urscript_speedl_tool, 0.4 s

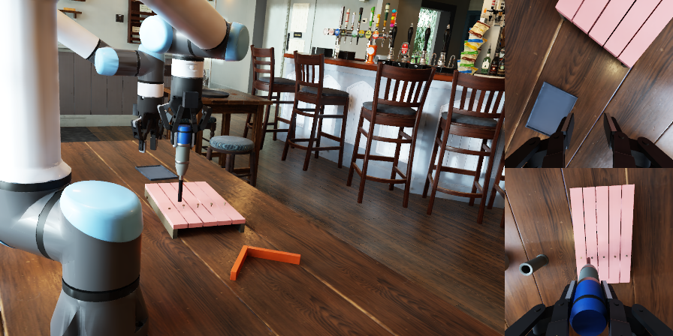R -146 256 1151, 0 100 1, 93 0 36, 35. L -289 350 1434, 0 100 0, -49 0 -87, 43. Camera 1239, 3 27 96, 100 -10 0

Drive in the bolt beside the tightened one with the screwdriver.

speedl(in_tool([0.001, 0.027, 0.002, 0.00, 0.00, 0.00]), a=5) # right
rq_move(255) # right
speedl(in_tool([0.000, 0.000, 0.000, 0.00, 0.00, 0.00]), a=5) # left
rq_move(126) # left
